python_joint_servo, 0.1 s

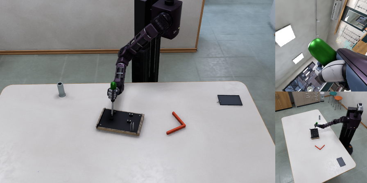R joints -42 19 59 79 49 42 82, 85 -664 228, 85 -41 32, -51 -80 33, 0, tips 29 54 86, 17 31 58, 4 30 58, -7 27 54, -18 26 52. Torso joints 688. Base. Camera 819 -1646 1328, -39 64 -66, 85 53 1
arm.servo_j([-0.731, 0.339, 1.038, 1.384, 0.863, 0.725, 1.432])
arm.gripper.move(0.000)
arm.move_thumb(0.029, 0.054, 0.086)
arm.move_index(0.017, 0.031, 0.058)
arm.move_middle(0.004, 0.030, 0.058)
arm.move_ring(-0.007, 0.027, 0.054)
arm.move_little(-0.018, 0.026, 0.052)
torso.move(0.688)
base.move(0.000, 0.000, 0.000)

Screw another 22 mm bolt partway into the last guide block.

arm.servo_j([-0.725, 0.341, 1.032, 1.376, 0.859, 0.729, 1.430])
arm.move_thumb(0.029, 0.055, 0.085)
arm.move_index(0.017, 0.039, 0.046)
arm.move_middle(0.004, 0.041, 0.050)
arm.move_ring(-0.008, 0.036, 0.046)
arm.move_little(-0.018, 0.034, 0.040)
